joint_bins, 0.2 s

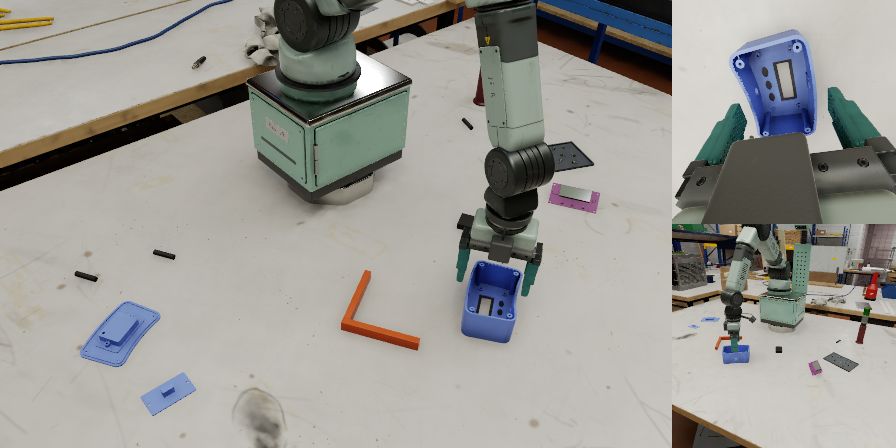R joints -6 50 -8 106 15 24 44, 470 -32 82, 0 0 -100, -84 -54 0, 94. Camera 875 -688 816, -59 48 -65, 63 78 0

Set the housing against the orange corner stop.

128 132 129 126 128 126 128 255
